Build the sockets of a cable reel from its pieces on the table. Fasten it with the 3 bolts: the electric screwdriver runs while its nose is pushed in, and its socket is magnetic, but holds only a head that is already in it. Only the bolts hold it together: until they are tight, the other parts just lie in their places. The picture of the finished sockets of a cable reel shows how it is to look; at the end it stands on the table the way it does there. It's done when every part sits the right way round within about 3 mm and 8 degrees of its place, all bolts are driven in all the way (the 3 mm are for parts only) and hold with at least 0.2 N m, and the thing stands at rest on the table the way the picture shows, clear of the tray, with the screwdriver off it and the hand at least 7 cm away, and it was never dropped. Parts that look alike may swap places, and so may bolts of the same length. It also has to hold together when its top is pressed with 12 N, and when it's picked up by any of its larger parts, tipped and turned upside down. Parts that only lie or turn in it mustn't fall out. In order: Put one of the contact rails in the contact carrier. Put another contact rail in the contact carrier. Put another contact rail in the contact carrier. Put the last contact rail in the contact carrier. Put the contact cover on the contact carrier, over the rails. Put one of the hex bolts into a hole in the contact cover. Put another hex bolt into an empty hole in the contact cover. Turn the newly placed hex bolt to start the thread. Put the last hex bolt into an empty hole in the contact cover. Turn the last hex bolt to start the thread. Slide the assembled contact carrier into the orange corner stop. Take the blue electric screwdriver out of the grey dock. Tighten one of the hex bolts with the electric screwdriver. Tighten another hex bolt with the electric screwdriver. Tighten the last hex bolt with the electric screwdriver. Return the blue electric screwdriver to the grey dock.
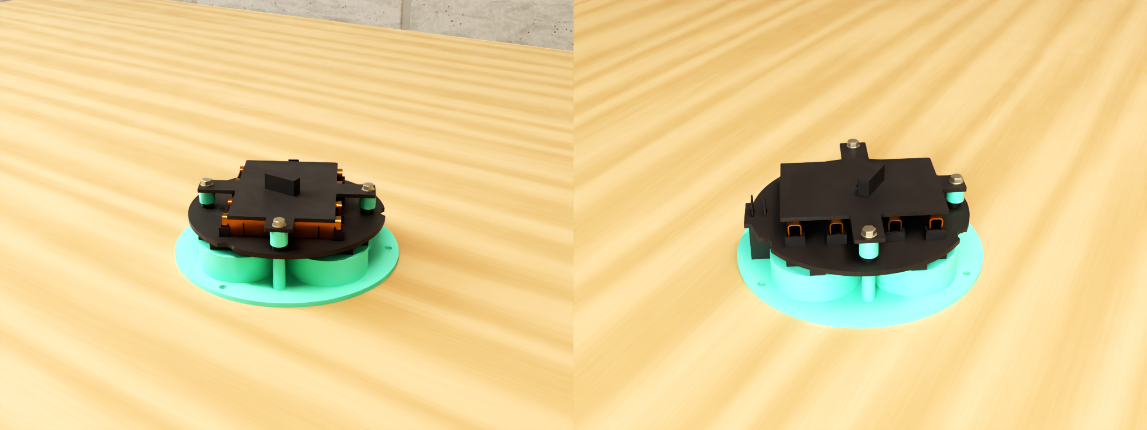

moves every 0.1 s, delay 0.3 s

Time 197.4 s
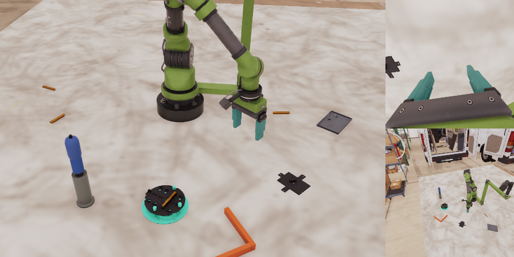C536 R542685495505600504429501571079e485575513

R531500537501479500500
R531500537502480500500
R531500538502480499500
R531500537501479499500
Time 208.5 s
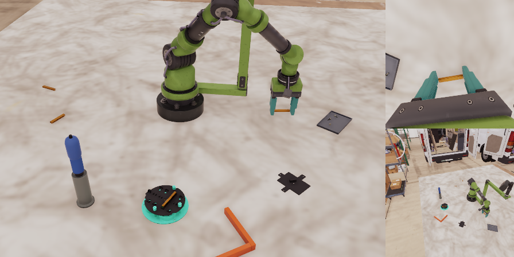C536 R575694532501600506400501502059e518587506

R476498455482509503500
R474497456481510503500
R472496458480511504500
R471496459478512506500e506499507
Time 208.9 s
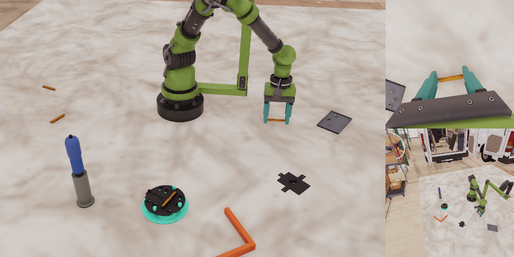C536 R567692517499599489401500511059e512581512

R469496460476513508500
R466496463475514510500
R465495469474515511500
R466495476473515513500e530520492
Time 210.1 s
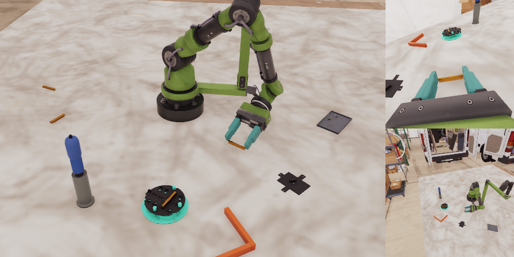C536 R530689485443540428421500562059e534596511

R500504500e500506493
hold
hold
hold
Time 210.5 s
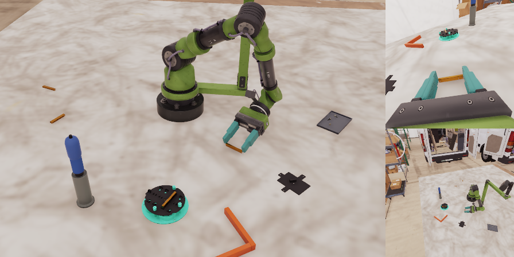C536 R529693486441537428423500563059e537601507

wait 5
R500501500e499504495
R500502500
R500502500e499505493
R500502500
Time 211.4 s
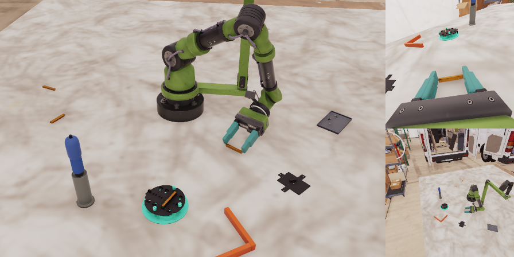C536 R529693486441537428423500563059e537602506

R500502500
R500502500
R500502500
R500503500
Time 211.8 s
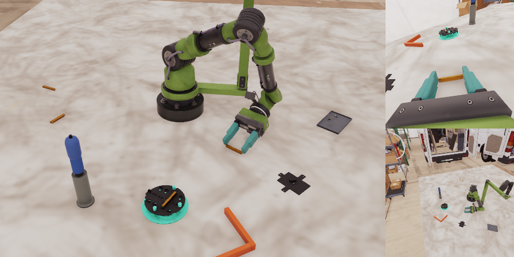C536 R529694486441537428423500563059e536603504

R500500500500500500500
hold
hold
hold
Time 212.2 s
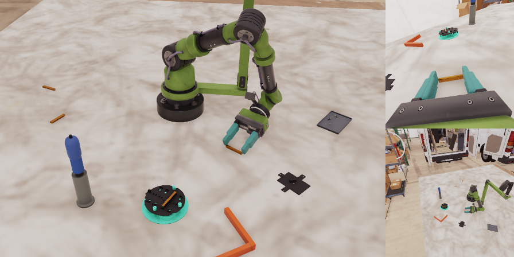C536 R529694486441536428423501563059e537604504

hold
hold
R500500500500500500519
hold
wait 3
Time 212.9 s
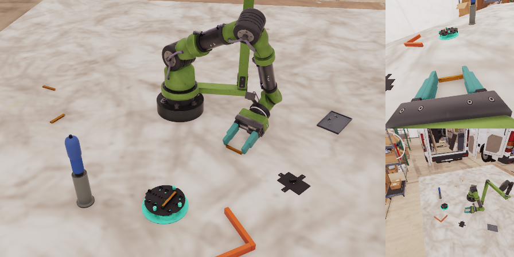C536 R529694486441536428423501563059e537604504

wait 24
R500499500503500498500
R500498500506500496500
R500498500510500492500
R500499500515500488500
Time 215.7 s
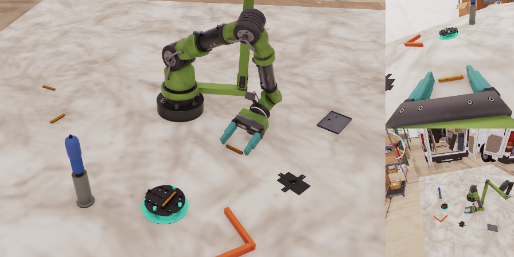C536 R529694486441536428423501563078e537604504

R500500499519500484500
R500501499522500482500
R499502500523500481500e435479489
R499503500523500481500
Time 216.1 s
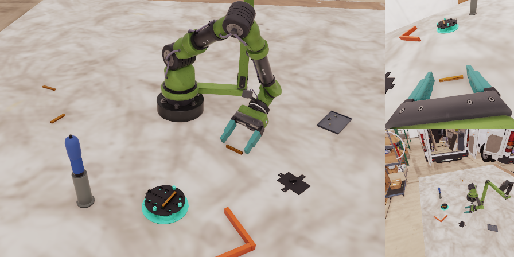C536 R529694486446553434423500563078e526597501

R499503500524500481500
R500503500524500481500
R500503499523500481500e439507493
R500503499520500483500
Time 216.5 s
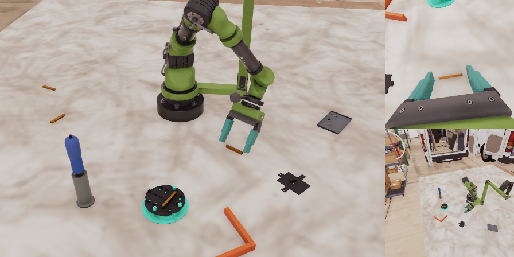C536 R529694486465583457423500563078e500588496

R500502499516500486500
R500503499512500490500
R500504500507500494500
R500504500503501498460
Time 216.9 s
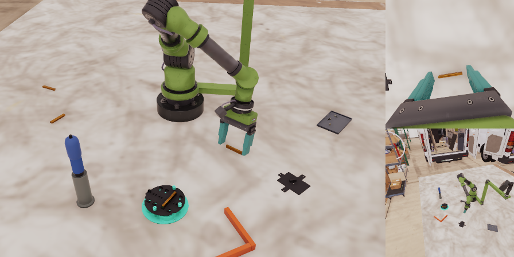C536 R529695485487598485422500563078e475589494

R499503500501501500460
R499502500500500500460
hold
R500500500500500500460
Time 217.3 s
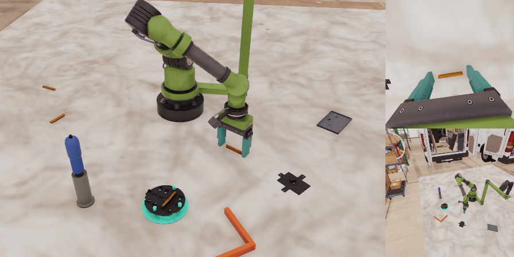C536 R529697485500600499422501563078e466594492

R500500500500500500490
R500500500500500500490
R500500500500500500490
hold
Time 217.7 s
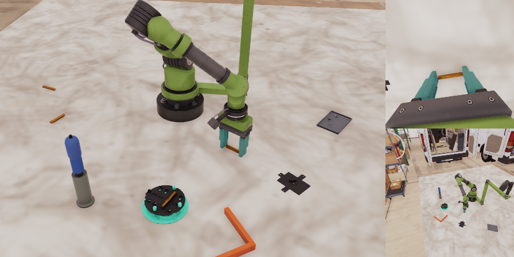C536 R529697485500600500422501563059e466594492

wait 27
R500495500
R500488500
R497480497500503500500
R494475493500506500500e487491515
R485476484500512500500
R475482475500519501500
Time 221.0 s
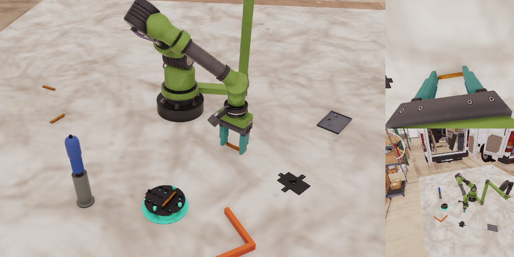C536 R529695485501600500422501563059e466593493

R467489468500524501500
R464495466500526500500
R464498465500527500500e484503508
R465498464500527500500
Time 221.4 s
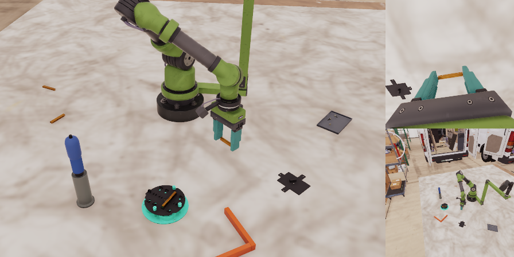C536 R521685477500600500438500579059e459589501

R465497464500527501500
R464498464500528501500
R463498464499528500500
R463498465499527500500e491508497
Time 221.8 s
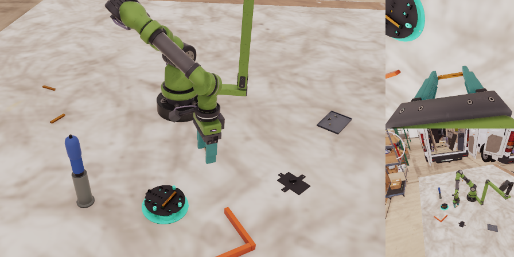C536 R508684464501600500469500595059e452589505

R464498465500526500500
R465499464500527500500
R468500467500525501500
R472501471499522501500
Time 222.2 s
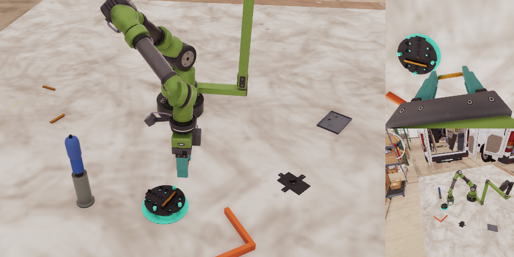C536 R492683449500600500509500600059e449592505

R480506479499516501500
R489513488500509500500
R495514495500504500500
R498510498
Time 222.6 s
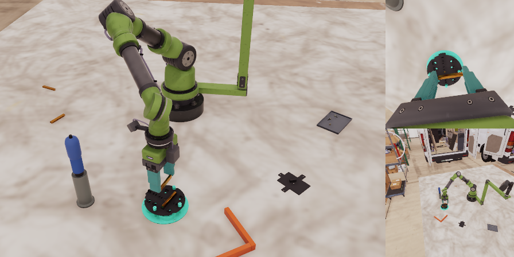C536 R478683435500600500545500589059e448596500

R500506500e496505499
R500505500
R500503500
hold
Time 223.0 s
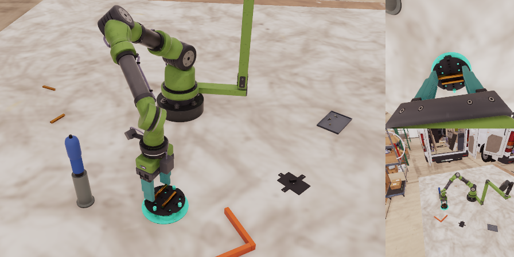C536 R475687431500600500553500585059e447599498

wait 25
R501500500
hold
R501501500
R500502500
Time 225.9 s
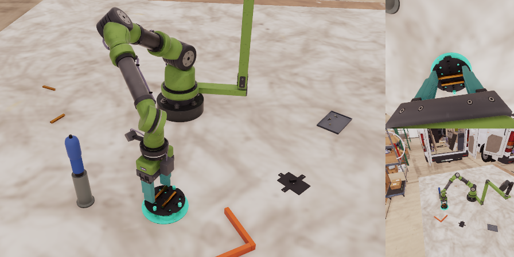C536 R475689432500600500552500585059e446601497

R500503500
hold
R500502500
R500503500
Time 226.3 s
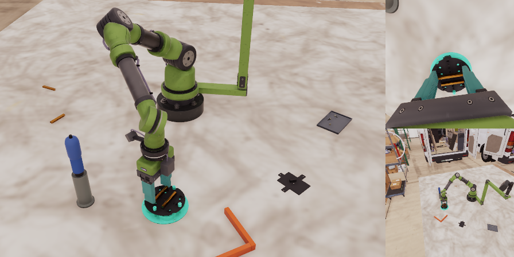C536 R475689432500600500552500585059e446601497

R500503500
R500503500
hold
hold
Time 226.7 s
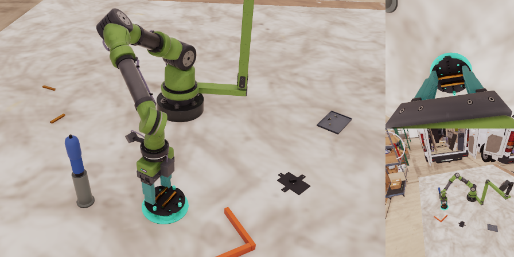C536 R475690432500600500552500585059e446601497

hold
hold
Re523482499
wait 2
R500500500
hold
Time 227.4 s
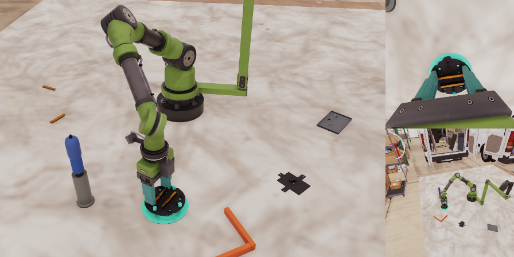C536 R475691432500600500552500585059e450599496

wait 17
R500498500
R500496500
R499496501
hold
R500501501
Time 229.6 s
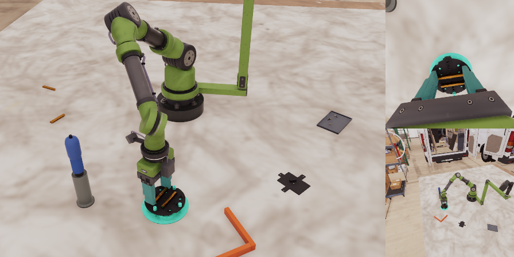C536 R475691432500600500552500585059e452597496

R500502500
R500503500
hold
R500502500
